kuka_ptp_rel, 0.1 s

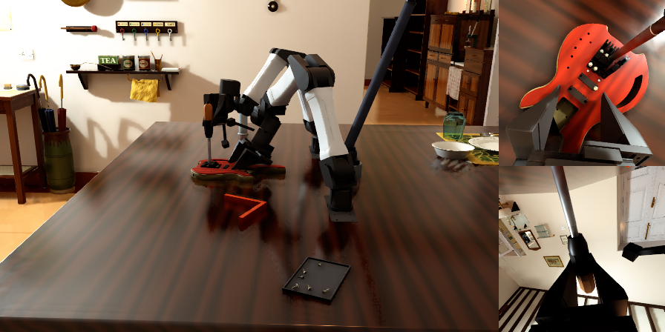R joints 19 19 124 -60 34 6, 459 -13 925, 26 96 6, -96 26 2, 27. L joints 60 27 101 44 121 -105, 374 9 801, 50 16 -85, 30 -95 0, 72. Camera 263 1599 1262, 4 -96 -28, -100 -4 1

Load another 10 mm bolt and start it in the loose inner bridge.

R: GRIP(16.4)
L: GRIP(72.2)
